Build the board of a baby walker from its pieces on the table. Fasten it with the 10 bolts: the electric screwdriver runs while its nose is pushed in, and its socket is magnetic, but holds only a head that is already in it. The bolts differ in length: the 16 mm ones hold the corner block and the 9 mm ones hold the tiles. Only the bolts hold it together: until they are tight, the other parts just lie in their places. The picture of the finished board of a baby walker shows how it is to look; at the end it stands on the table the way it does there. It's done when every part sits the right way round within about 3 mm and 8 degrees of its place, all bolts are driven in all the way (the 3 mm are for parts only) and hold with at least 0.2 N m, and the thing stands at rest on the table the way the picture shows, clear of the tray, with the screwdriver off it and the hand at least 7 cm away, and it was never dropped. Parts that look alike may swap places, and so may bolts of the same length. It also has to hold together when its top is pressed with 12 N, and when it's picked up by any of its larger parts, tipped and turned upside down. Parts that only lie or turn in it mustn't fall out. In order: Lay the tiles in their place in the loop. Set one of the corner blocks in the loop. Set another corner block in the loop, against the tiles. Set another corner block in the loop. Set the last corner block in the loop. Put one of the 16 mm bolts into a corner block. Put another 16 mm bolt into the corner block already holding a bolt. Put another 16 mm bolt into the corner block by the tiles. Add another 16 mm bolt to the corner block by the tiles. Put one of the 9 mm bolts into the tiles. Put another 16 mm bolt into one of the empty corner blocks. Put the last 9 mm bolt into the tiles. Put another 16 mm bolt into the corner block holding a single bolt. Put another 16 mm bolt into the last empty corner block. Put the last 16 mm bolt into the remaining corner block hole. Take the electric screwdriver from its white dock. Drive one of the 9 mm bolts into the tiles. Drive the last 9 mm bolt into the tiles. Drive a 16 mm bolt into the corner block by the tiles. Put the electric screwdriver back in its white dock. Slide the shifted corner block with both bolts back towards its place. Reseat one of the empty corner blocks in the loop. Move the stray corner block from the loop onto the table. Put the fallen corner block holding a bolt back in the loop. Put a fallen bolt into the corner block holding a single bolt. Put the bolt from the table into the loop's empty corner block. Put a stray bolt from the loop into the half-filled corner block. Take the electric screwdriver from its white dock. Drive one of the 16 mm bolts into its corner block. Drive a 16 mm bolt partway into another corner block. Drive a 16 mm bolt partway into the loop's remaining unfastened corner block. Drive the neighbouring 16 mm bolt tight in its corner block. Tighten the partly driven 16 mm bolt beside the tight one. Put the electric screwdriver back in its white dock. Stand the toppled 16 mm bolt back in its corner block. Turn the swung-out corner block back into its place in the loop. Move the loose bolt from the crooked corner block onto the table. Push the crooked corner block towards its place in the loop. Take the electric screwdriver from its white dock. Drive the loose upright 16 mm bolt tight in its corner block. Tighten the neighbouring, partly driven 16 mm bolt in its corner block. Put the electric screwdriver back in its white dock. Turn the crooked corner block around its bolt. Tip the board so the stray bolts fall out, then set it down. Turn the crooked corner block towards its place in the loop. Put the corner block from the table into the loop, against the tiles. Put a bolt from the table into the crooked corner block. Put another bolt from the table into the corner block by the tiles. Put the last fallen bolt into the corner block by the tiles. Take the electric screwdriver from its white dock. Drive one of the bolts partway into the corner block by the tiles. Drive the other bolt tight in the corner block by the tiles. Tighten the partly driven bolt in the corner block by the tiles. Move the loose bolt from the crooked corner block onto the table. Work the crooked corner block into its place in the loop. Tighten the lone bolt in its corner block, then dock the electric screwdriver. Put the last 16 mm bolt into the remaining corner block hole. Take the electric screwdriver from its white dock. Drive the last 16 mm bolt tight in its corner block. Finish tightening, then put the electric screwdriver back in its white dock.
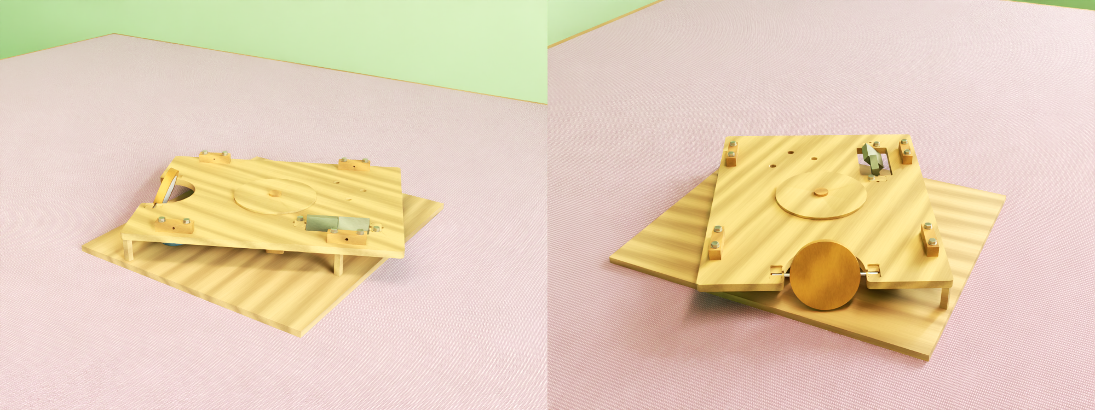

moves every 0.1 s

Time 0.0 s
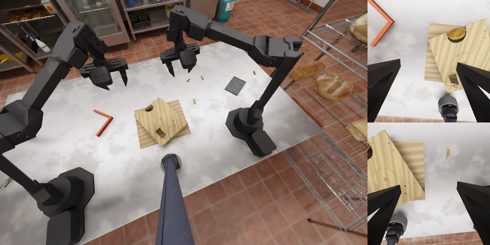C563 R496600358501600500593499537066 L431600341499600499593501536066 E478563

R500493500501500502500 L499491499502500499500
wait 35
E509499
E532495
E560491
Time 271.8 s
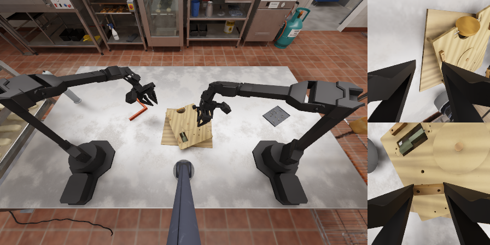C560 R516645324477594475499525597033 L458642355550584481586449500030 E500560

R520495496517482496500 L486484513520516507500
R520494497517482496500 L486483514520516507500
R519494499516482496500 L486482515520515508500
R517494500516482497500 L486481516520515508500
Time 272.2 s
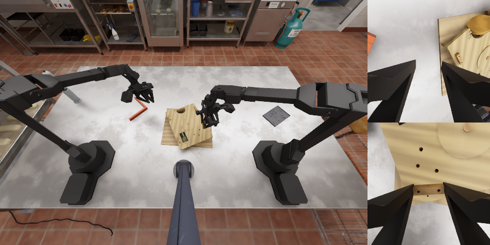C560 R523647323488598487480510597033 L452642359538592489589460476030 E500560

R516495501515483497500 L486479517520515508500
R514496502514484498500 L485478518520516508500
R512501501512485498500 L484476520520515509500
R509511501510488498500 L484475520520515509500
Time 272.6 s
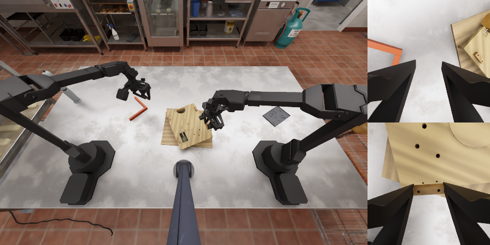C560 R528649323494600499463499593033 L446639363526597500586477455030 E500560

R507518501507492498500 L485474520519514509500
R503517501504495499500 L486473518518514508500
R501515501 L489473517516512507500
L493475514513509505500
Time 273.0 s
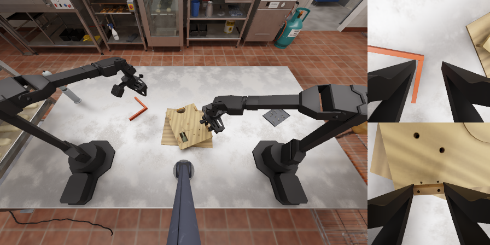C560 R529655323496600503458496591033 L441636368516598512580494441030 E500560

L496478510510506503500
R499500500
L501483504506502500500
hold
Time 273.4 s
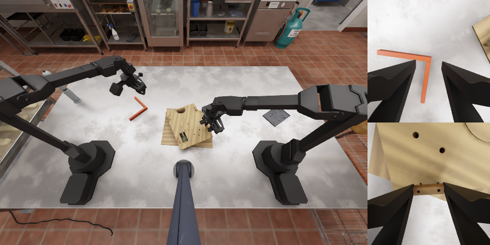C560 R529655323496600503458496591033 L440635369513598515578499438030 E500560

hold
hold
hold
hold
hold
hold
hold
R499499500
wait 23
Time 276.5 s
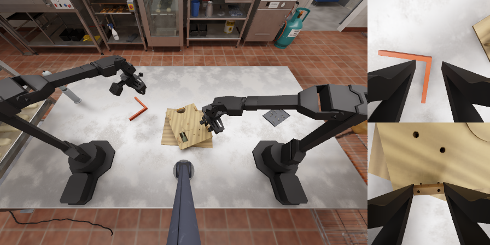C560 R530656323496600503458496591033 L440634370513598516578500437030 E500560

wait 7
R499500500
R499502500
R499504500
R499504500
R499503500
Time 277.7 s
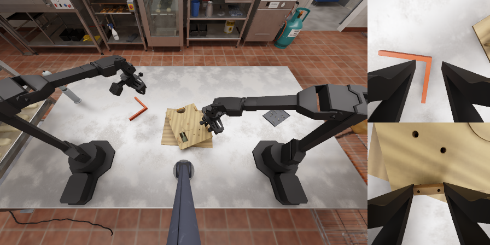C560 R529657323496600503458496591033 L440634370513598516578500437030 E500560

R499501501
R499501501
hold
R499500501
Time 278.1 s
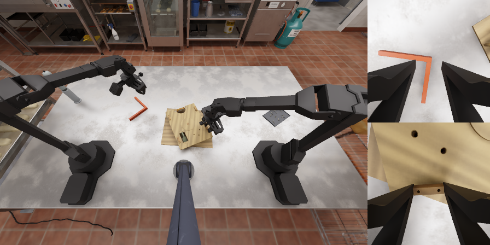C560 R529658323496600503458496591033 L440634370513598516578500437030 E500560

R500500501
R500500501
R500500501
hold
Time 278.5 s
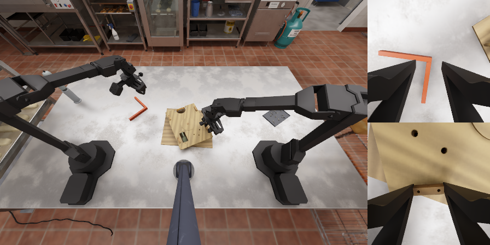C560 R530658323496600503458496591033 L440634370513598516578500437030 E500560

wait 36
R498495501501500501500
R496488502501500503500
R494483502502500504500
R493482503
hold
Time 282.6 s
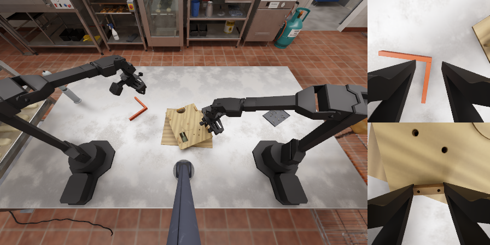C560 R530658323496600503458496591033 L440634370513598516578500437030 E500560

R492483503
R494488502501500503500
R497494501501500501500
R499498500500500501500
R499500500
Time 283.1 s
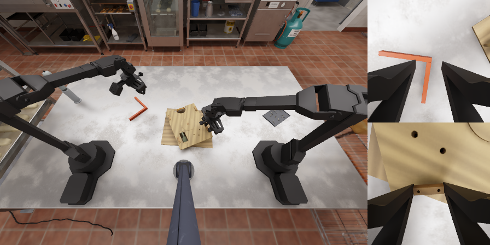C560 R529657323496600503458496591033 L440634370513598516578500437030 E500560

R499501500
R499502500
hold
R499501500
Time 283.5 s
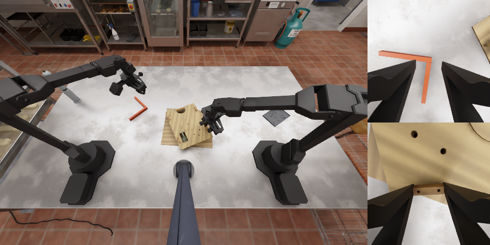C560 R529658323496600503458496591033 L440634370513598516578500437030 E500560

hold
R499500500
R499500501
hold
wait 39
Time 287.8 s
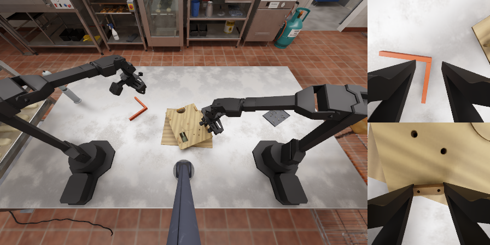C560 R529658323496600503458496590033 L440633370513598517578500437030 E500560

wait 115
R498498501500500501515
R497495501501500502510
R497493501
hold
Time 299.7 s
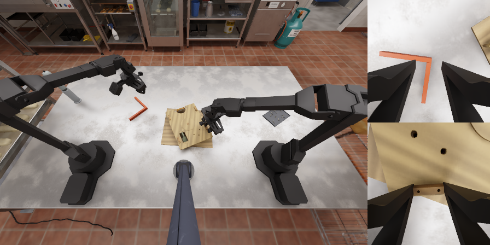C560 R529658323496600503458496590033 L440633370513598517578500437030 E500560

R496488501 L501490502502500498500
R495479502502500503500
R496467503502502504500
R497454507502504505500 L501490502
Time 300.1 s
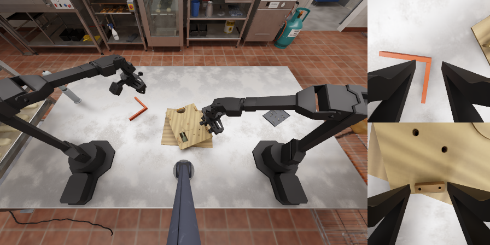C560 R530656323497600503458496591043 L440633370513598517578500437030 E500560

R500452512502510505500
R504460519501516504500
R508472524501522504500
R512483526500523503500
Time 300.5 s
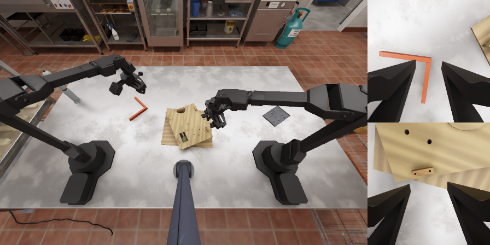C560 R532647327496600503472496596043 L440633370513598517578500437030 E500560

R514488526501524504500
R514490525501524504500
R514491523501525504500
R515492523501524503500
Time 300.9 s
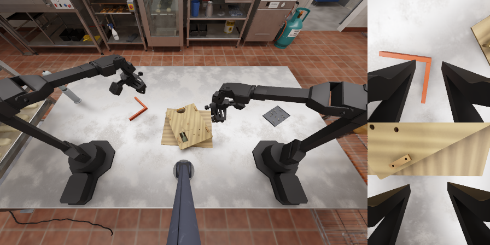C560 R537647335496600504499496600043 L440633370513598517578500437030 E500560

R516492523501524503500
R516492523501524503500
R516492523501524503500
R517492523501524503500
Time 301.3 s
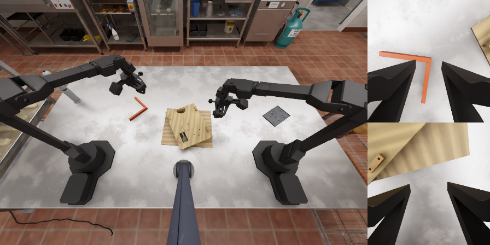C560 R542647342497600504527497596043 L440633370513598517578500437030 E500560

R518493522501524503500
R519494522501524503500
R520494521501524503500
R520494520501524503500
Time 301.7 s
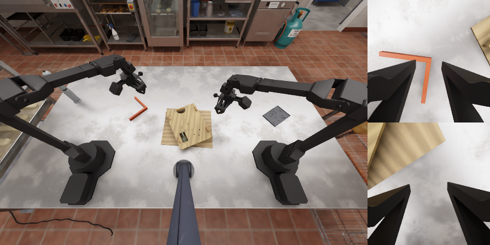C560 R548647348497600504552498586043 L440633370513598517578500437030 E500560

R520494519501524503500
R519494519502524503500
R519494518502524503500
R520494518502524503500
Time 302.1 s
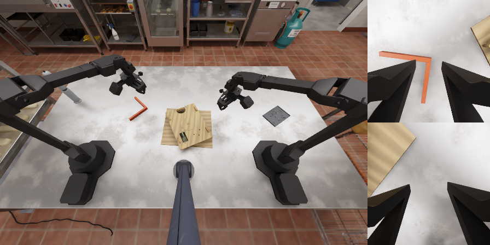C560 R555648354498600505573499568043 L440633370513598517578500437030 E500560

R521493518502524503467
R522493517502524503500
R522493516502524503500
R523493515502524503500
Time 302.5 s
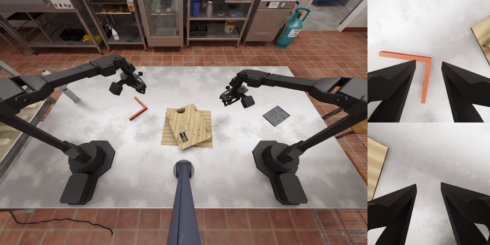C560 R562649359498600505589499546024 L440633370513598517578500437030 E500560

R523492515502524503500
R523493515502525503500
R523493514502525503500
R523493513502524502500
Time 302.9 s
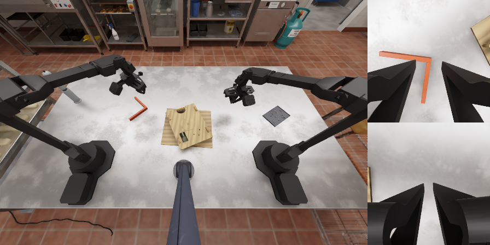C560 R570649363498600505598501519010 L440633370514598517578500437030 E500560

R524493513502524502500
R523493513502524502500
R524494512502524502500
R525494511502524502500
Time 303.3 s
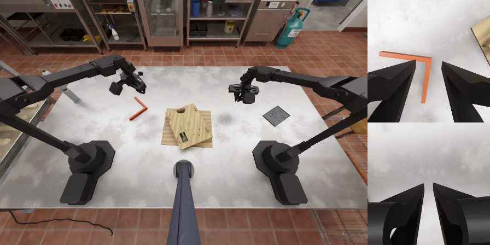C560 R577649367499600505600501491010 L440633370514598517578500437030 E500560

R525495510502524502500
R525495510502524502500
R525494509503524502500
R525494509503524502500
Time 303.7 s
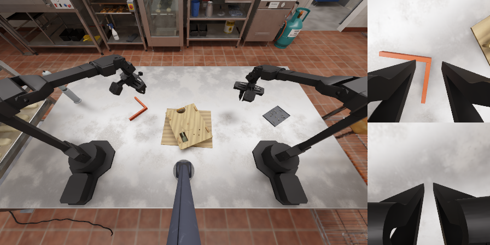C560 R585650370500600505593502465010 L440633370514598517578500437030 E500560

R525494509503524502500
R525493508503524502500
R526493508503524502500
R526493507503524502500
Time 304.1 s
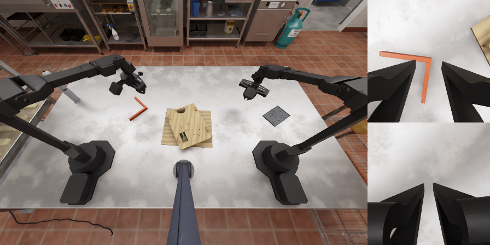C560 R594651372500600505580503440010 L440633370514598517578500437030 E500560

R526493506503524502500
R525493505503524502500
R525493504502524502500
R526493503503524502500
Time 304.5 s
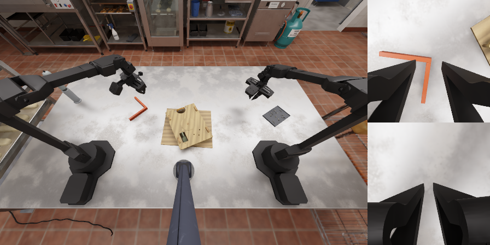C560 R602651373500600505561504421010 L440633370514598517578500437030 E500560

R526494502503524502500
R526494502503525501500
R525493502503525501500
R525493502503524501500
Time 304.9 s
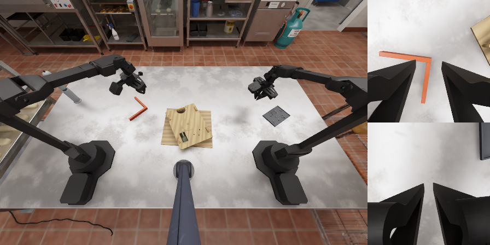C560 R610652373501600505536504407010 L440633370514598517578500437030 E500560

R526494501503524501500
R527494500503524501500
R527494499503524501500
R527494499503524501500
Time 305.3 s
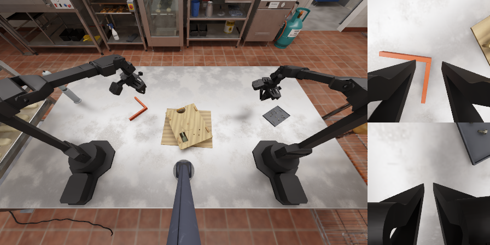C560 R619652373501600505509504401010 L440633370514598517578500437030 E500560

R526494498503524501500
R525494498503524501500
R525493498503524501500
R524493498503524501500
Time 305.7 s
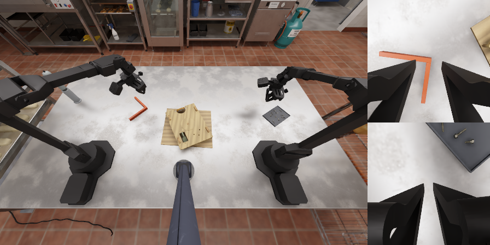C560 R627653372501600504482504402010 L440633370514598517578500437030 E500560

R525493497503524501500
R524494495503524500500
R525494494503524500500
R525495493503524500500
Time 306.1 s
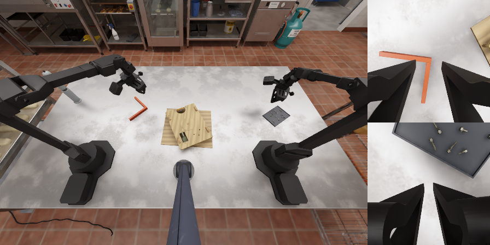C560 R634653370502600504456504410010 L440633370514598517578500437030 E500560

R525495493504524500500
R525494492504524500500
R525494492503524500500
R524493492503524500500
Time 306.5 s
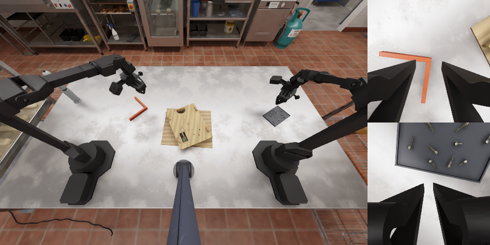C560 R642654367502600504433505426010 L440633370514598517578500437030 E500560

R524494492503524500500
R524494491503524500500
R523497491502523500500
R522502490501522500500
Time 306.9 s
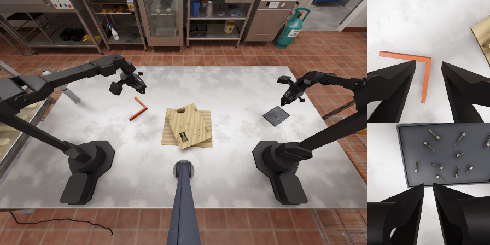C560 R650654364503600504415504447010 L440633370514598517578500437030 E500560

R519509491501520500500
R516516492501517500500
R512520494501512500500
R507519496
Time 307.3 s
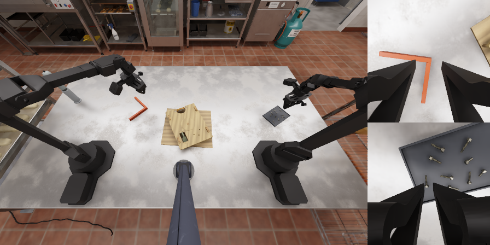C560 R655658361503600504406504465010 L440633370514598517578500437030 E500560

R504515498500503500500
hold
R501504500
hold
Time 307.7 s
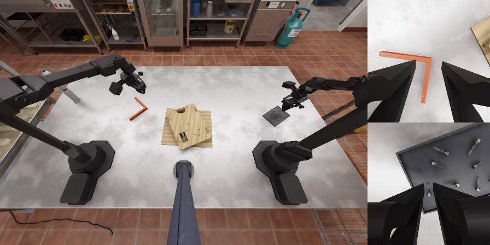C560 R656662360503600503406504467010 L440633370514598517578500437030 E500560

hold
hold
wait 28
R501500501
R501502501
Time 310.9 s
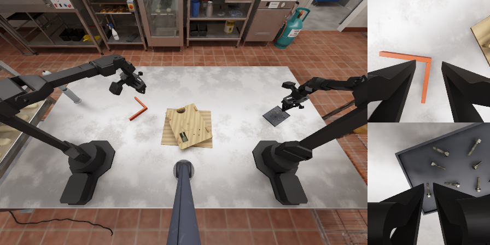C560 R656663360503600503406504467010 L440633370514598517578500437030 E500560

R501505501
R501506501
R501507501
R501506500
